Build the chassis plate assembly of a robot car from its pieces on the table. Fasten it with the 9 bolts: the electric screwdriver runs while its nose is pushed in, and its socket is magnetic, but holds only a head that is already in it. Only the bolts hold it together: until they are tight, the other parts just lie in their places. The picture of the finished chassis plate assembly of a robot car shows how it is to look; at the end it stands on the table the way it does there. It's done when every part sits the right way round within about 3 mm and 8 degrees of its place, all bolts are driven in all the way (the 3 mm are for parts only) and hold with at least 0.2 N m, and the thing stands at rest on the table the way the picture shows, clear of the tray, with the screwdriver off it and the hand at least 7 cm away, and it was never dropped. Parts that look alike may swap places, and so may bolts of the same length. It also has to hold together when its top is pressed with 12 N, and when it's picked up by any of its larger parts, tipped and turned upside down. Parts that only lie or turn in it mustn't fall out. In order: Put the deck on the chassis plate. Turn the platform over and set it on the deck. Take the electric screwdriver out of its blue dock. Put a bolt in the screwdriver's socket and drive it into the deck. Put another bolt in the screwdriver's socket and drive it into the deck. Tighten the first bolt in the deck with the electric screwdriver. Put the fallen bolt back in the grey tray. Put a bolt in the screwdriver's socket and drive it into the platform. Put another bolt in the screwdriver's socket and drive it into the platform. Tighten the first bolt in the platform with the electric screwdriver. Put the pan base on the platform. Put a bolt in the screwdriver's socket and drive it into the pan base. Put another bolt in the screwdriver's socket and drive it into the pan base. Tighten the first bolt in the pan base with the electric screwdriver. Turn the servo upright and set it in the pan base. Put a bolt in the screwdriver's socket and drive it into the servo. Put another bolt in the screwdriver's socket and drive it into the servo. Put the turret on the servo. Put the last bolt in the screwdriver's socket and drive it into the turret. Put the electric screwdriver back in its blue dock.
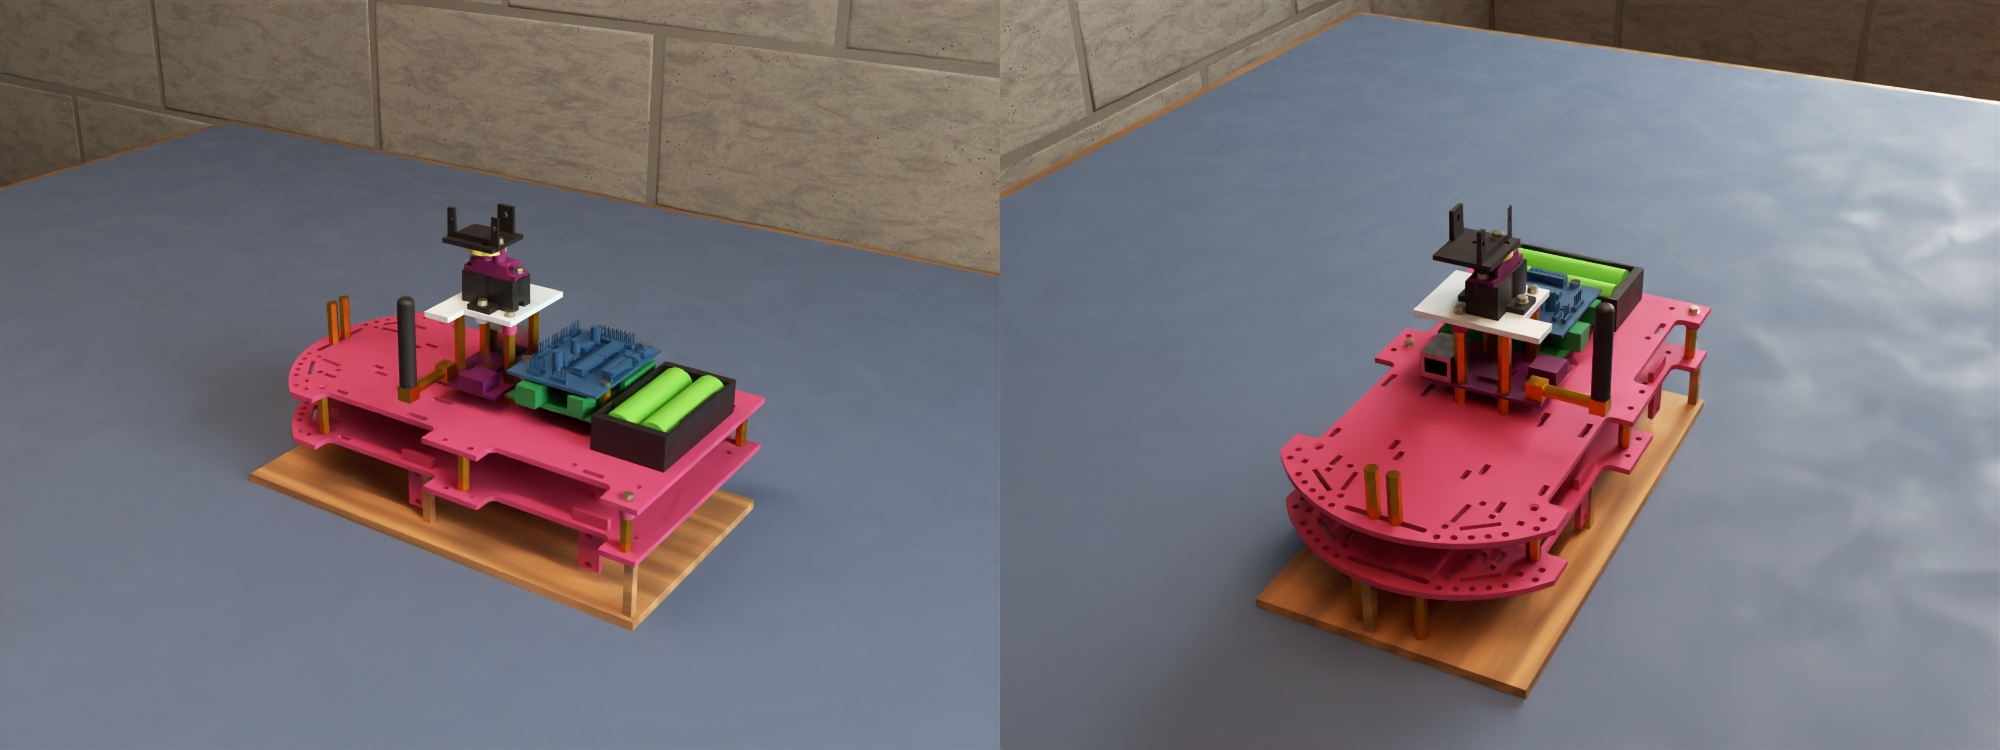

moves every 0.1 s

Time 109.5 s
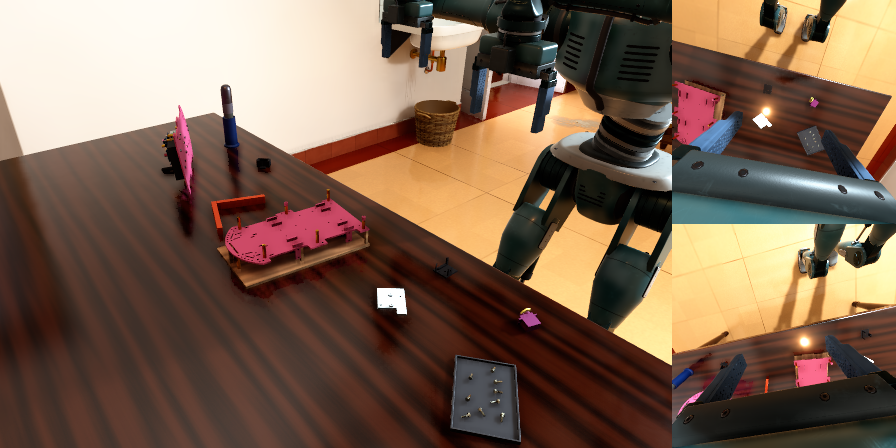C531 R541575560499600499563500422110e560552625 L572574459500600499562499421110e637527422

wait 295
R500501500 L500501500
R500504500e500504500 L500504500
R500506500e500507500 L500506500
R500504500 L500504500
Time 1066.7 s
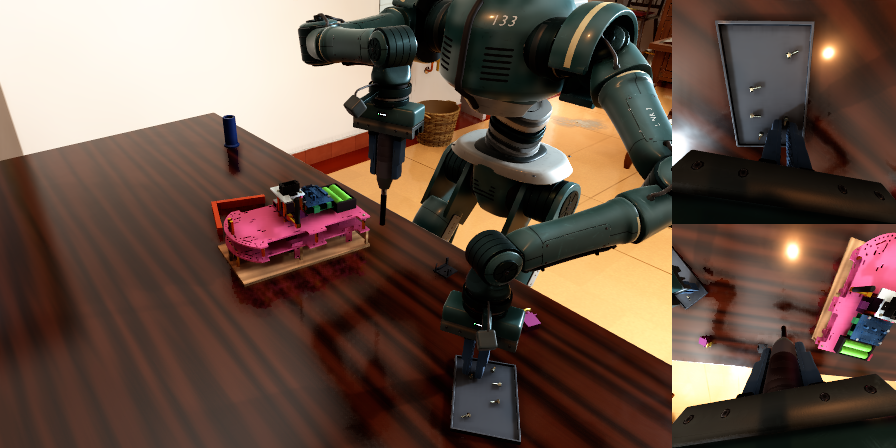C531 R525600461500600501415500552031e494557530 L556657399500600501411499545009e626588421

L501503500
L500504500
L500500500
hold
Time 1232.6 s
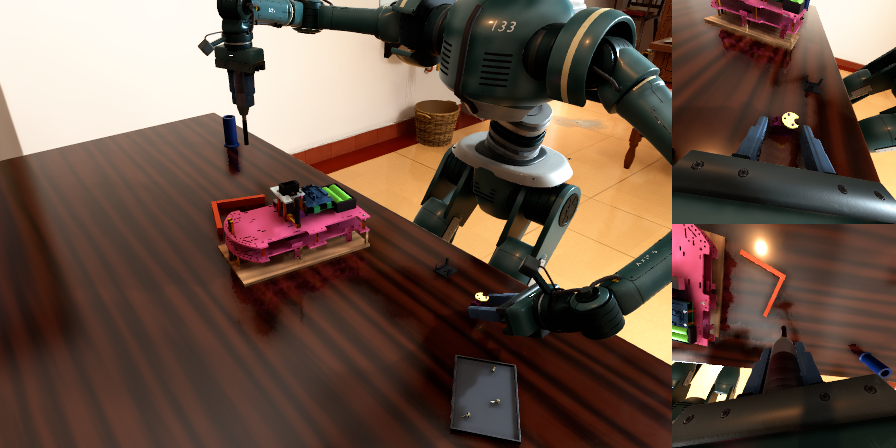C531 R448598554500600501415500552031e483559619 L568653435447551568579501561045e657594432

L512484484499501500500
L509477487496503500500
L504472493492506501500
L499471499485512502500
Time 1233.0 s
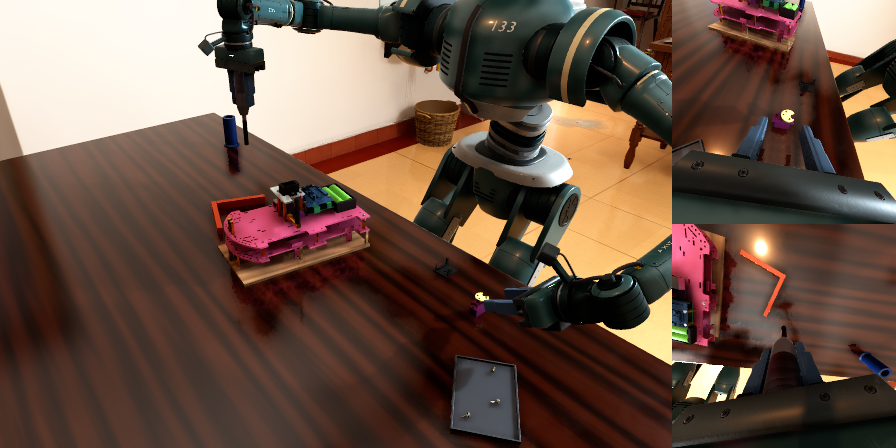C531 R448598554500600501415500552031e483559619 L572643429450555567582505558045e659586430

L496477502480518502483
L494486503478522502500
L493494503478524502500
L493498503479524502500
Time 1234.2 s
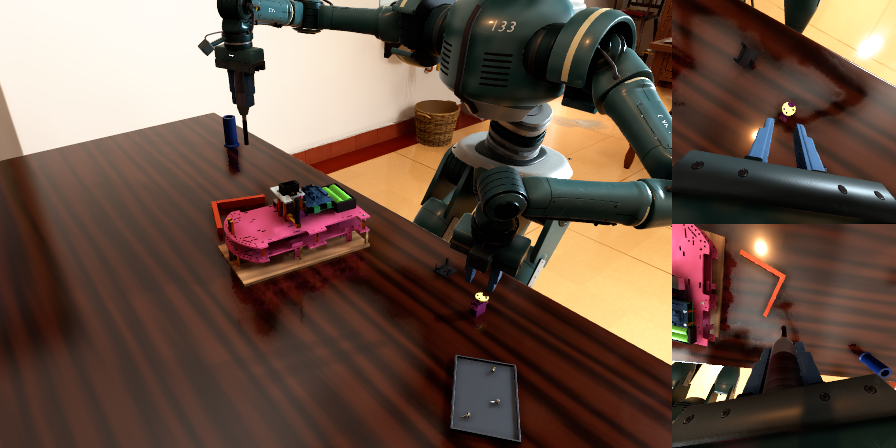C531 R448598554500600501415500552031e483559619 L564638432509596527578510438028e634592423

L496513501492522495500e478502498
L498513501496515496500
L499510500498508498500e492498498
L500505500499503499500
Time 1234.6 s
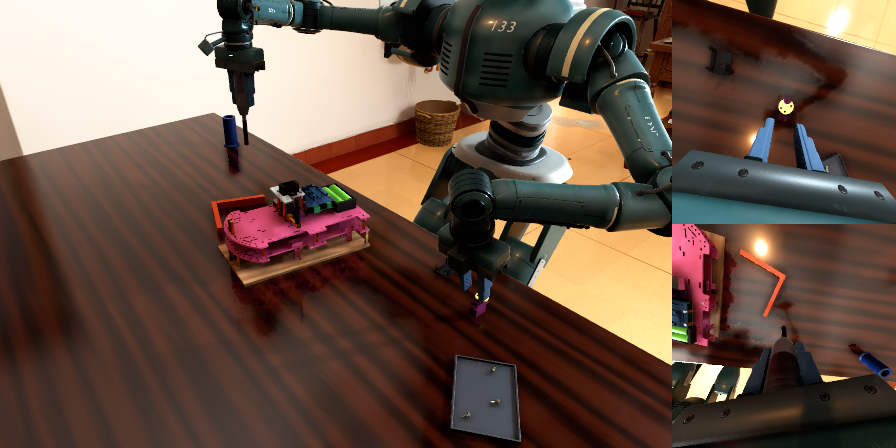C531 R448598554500600501415500552031e483559619 L563644433520597516561500421028e627592422

hold
hold
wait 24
L500501500
L501506502
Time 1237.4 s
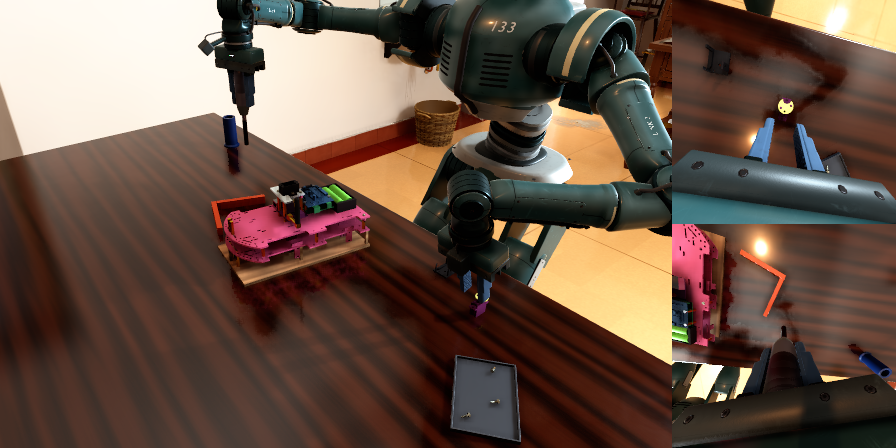C531 R448598554500600501415500552031e483559619 L563644432520597515561500421028e627592422

L502513503
L502515503
L502514502
L503512502
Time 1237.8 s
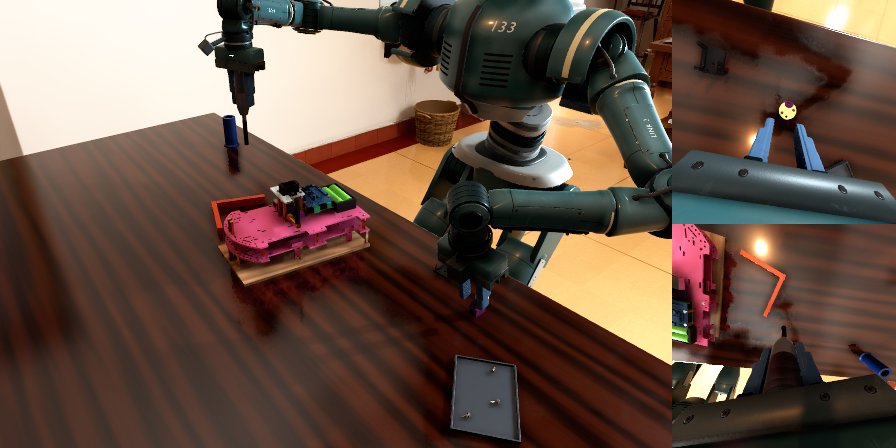C531 R448598554500600501415500552031e483559619 L564650434520597515561500421028e627594423

L503510502
L501506501
hold
hold
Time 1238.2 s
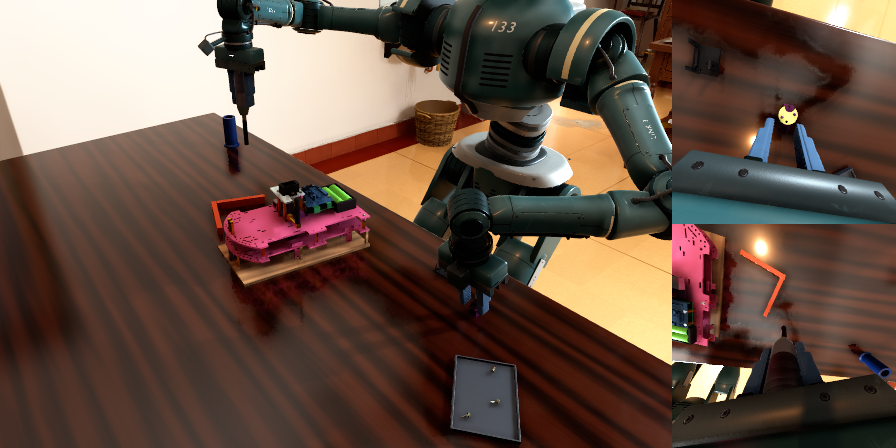C531 R448598554500600501415500552031e483559619 L564652434520597515561500421028e628595423

L501500500500500500472
hold
hold
hold
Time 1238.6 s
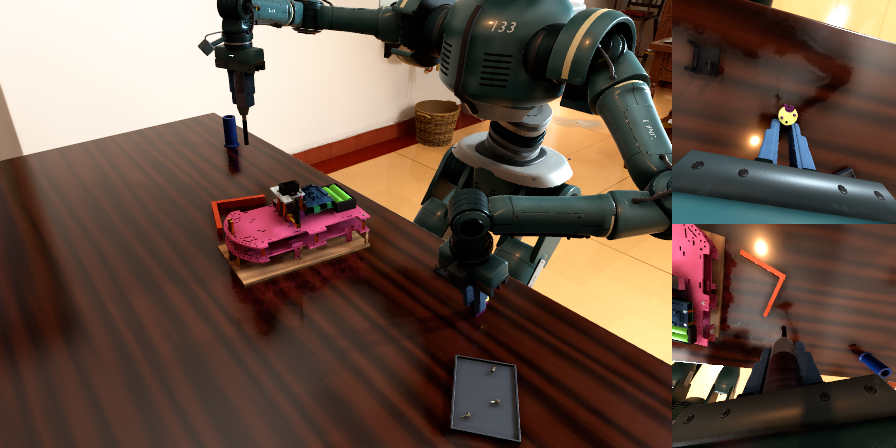C531 R448598554500600501415500552031e483559619 L564652434520597515561500421014e628595423

hold
hold
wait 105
L500494500
L500485500
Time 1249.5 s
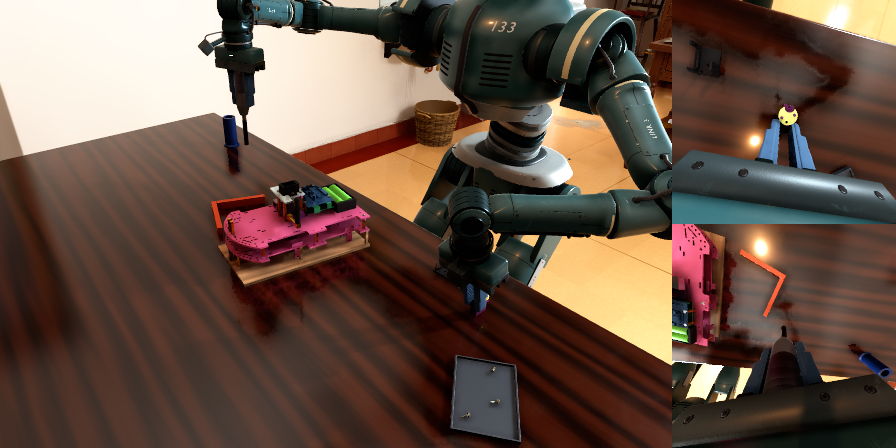C531 R448598554500600501415500552031e483559619 L564651434520597515561500421013e628594423

L499473500
L497460501499498500500e496483492
L494452504499495500500e493473488
L492448506498492499500e490466486
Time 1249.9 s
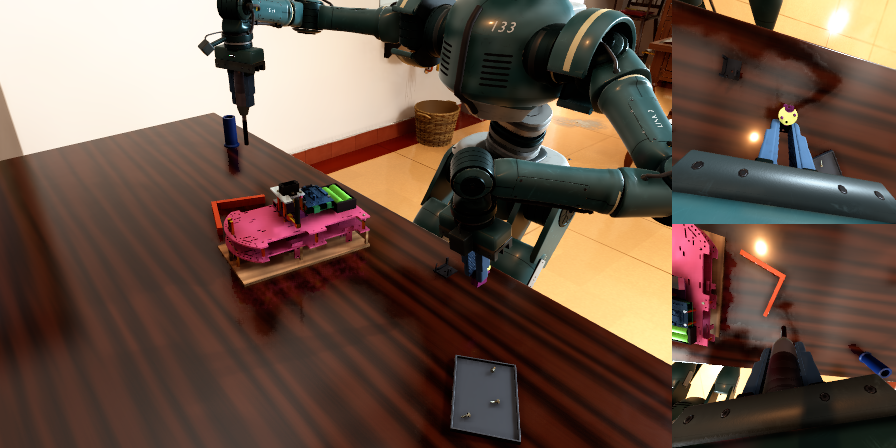C531 R448598554500600501415500552031e483559619 L563633435519597514565498424013e627587420

L491447507497490499500e488463488
L489448507497489500500e487462490
L485454510497485500500e484463493
L479461515495479500500e479465495
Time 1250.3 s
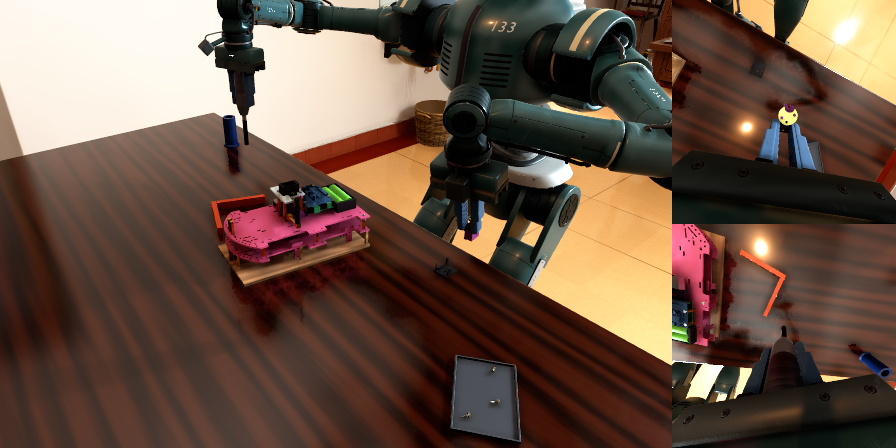C531 R448598554500600501415500552031e483559619 L557612439517598513579494439013e621571415

L474472519494474501500e475473498
L471483520493471501500
L470491520494470501500
L469496521494469502500
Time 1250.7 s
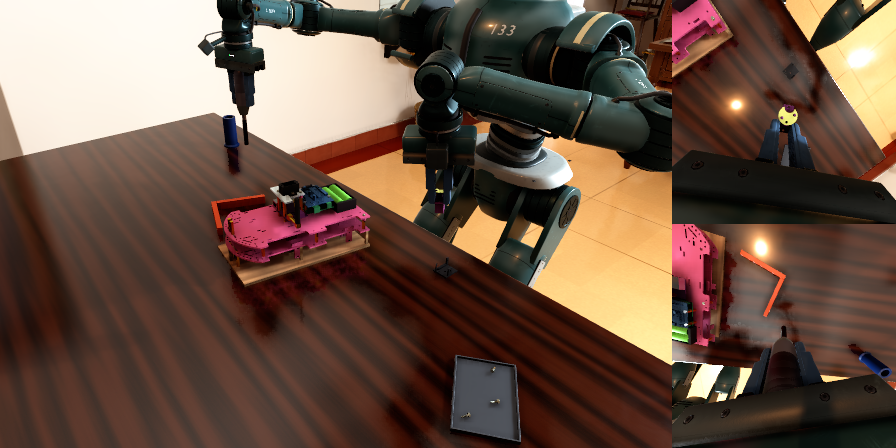C531 R448598554500600501415500552031e483560619 L544605448511599509597491478013e609563415

L469499521494468502500
L469500522494468503500
L469500522495468503500
L470500521496468504500
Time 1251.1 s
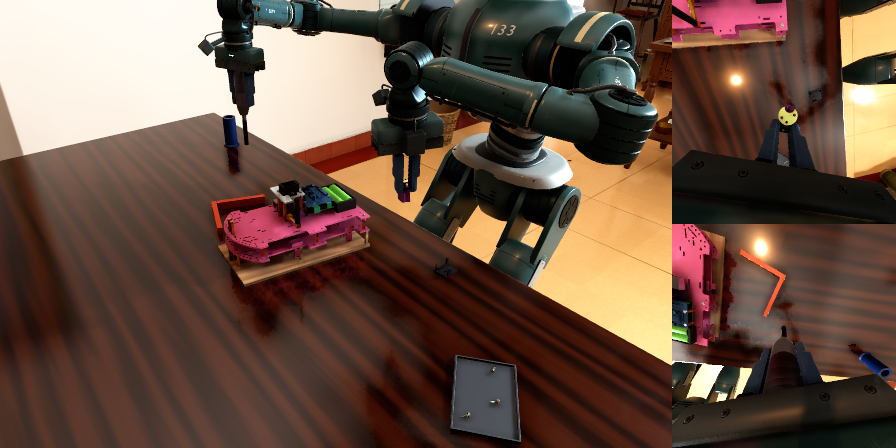C531 R448598554500600501415500552031e483560619 L531605457505600504596494526013e596562419

L470500521497468504500
L470500521497468504500
L469500521497467505500
L469500521498468505500
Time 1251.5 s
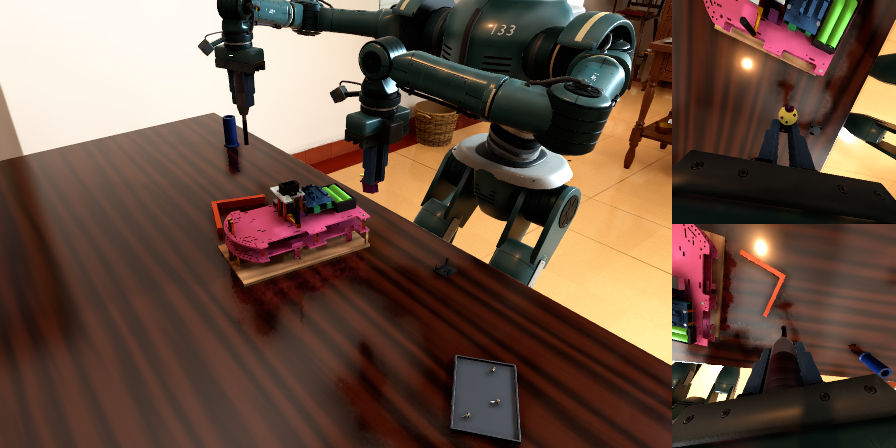C531 R448598554500600501415500552031e483560619 L518605467498600500573502568013e583561425

L470500522499468505500
L470499522499468505500
L469499522499468506500
L469500523500468507500
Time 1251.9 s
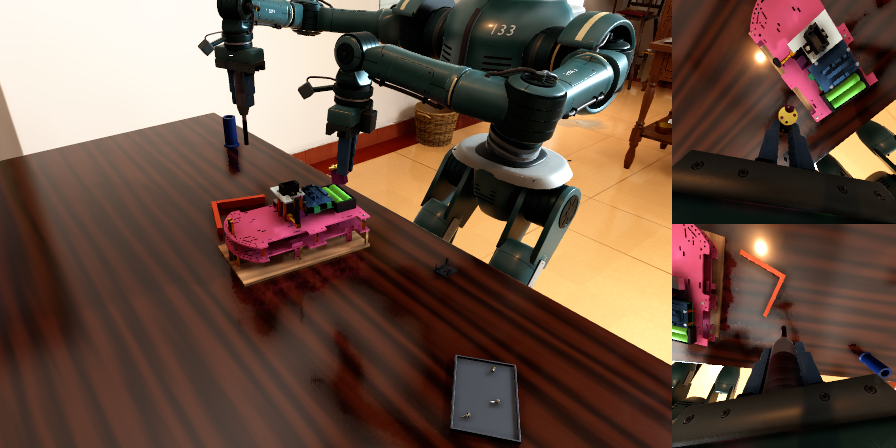C531 R448598554500600501415500552031e483560619 L504605476491600496533507594013e571561433

L469500523501468507500
L469500522501469507500
L469501521501469508500
L469504521502469508500
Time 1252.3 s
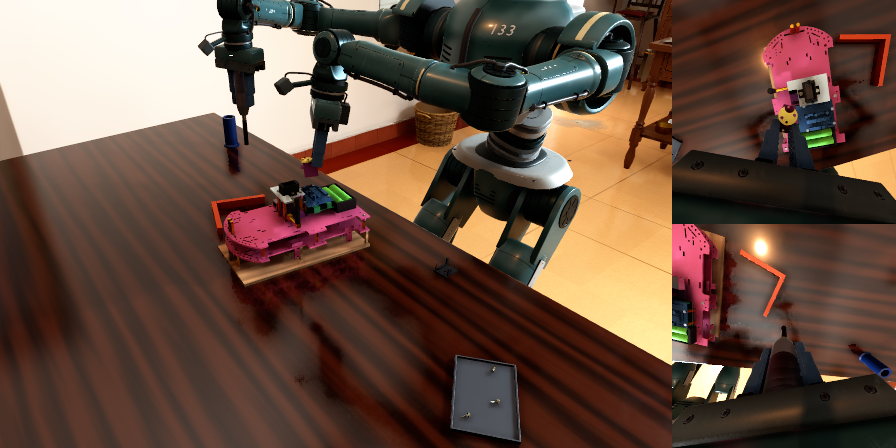C531 R448598554500600501415500552031e483560619 L491605486484598491486507599013e561560444

L472508520503471508500
L476512517503475507500
L482512512502481505500
L488509508502488504500
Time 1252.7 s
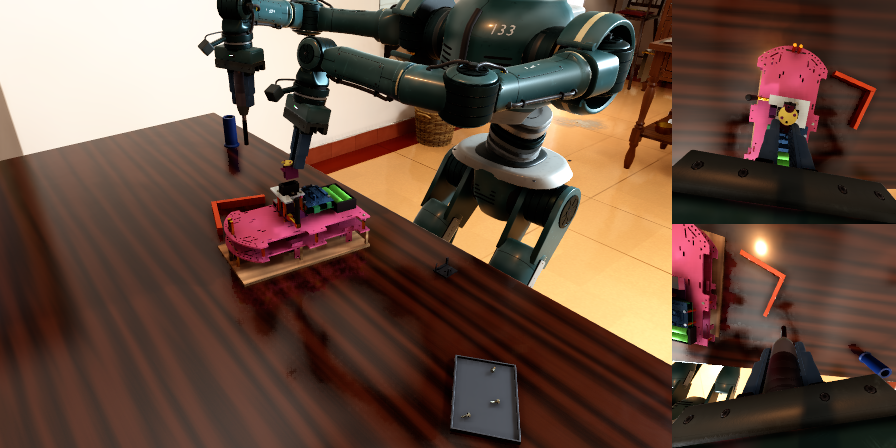C531 R448598554500600501415500552031e483560619 L481610492479597488454501589013e554563454

L494505505501494503500
L498502502500498501500
hold
hold
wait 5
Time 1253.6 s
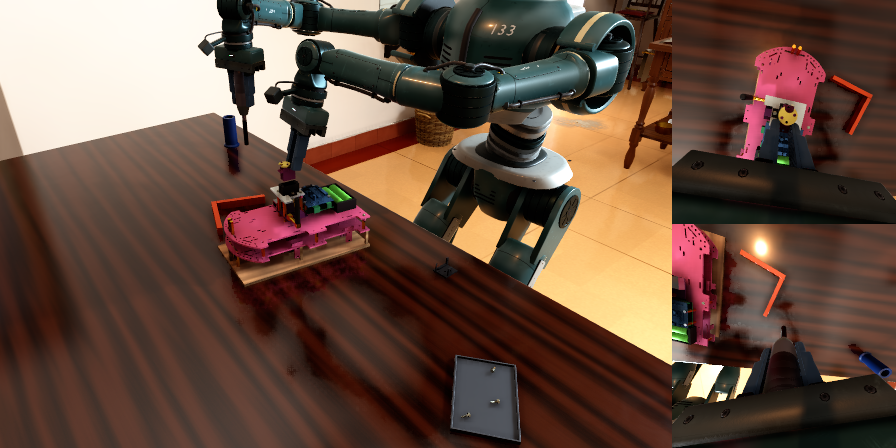C531 R448598554500600501415500552031e483560619 L480611493478597488451500587013e553563456

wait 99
L500501500
L501503500
L501504500501499499500
L501505500
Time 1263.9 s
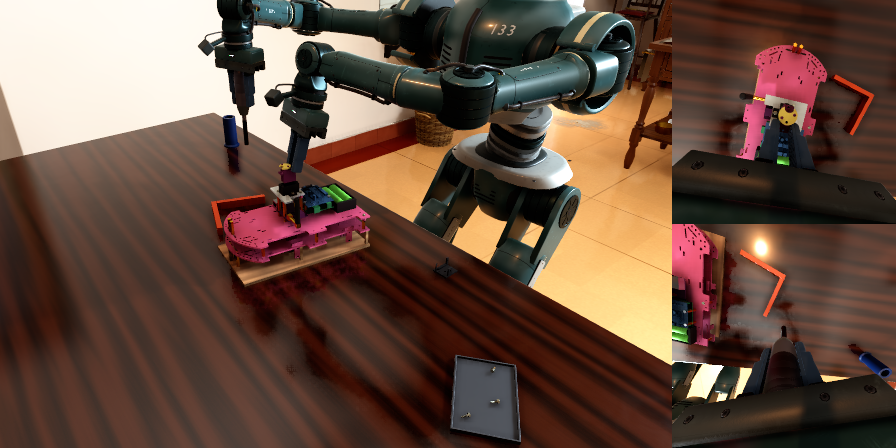C531 R448598554500600501415500552031e483560619 L480612493478597488451499587013e553564456

L500505500
L500504500
L500502500
L500502500
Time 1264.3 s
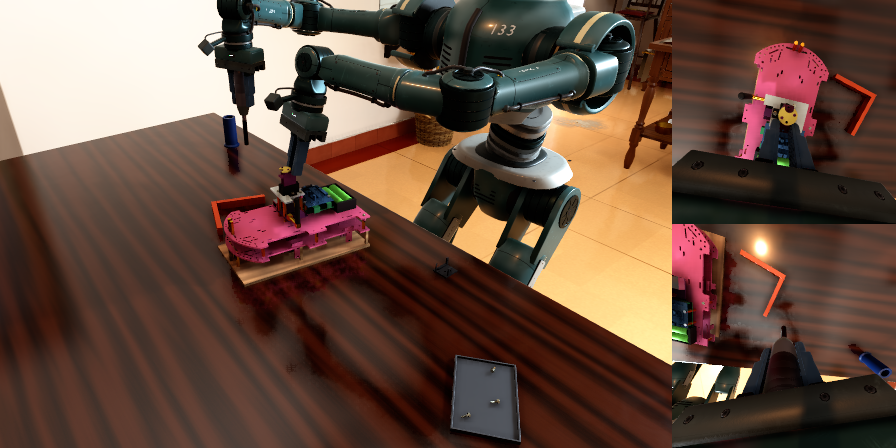C531 R448598554500600501415500552031e483560619 L480614493478597489451499587013e553565456

L500502500
L501502500
L501502500
L500502500
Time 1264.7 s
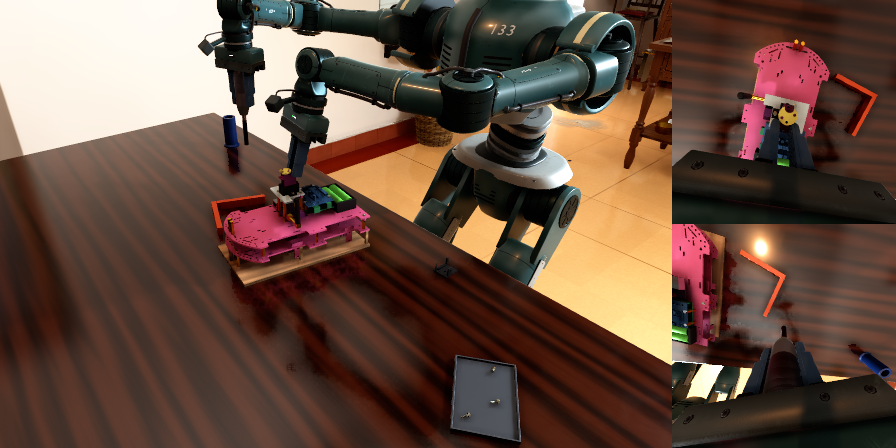C531 R448598554500600501415500552031e483560619 L481615493478597488451499587013e554565456

L500502500
hold
L500501500
L500502500
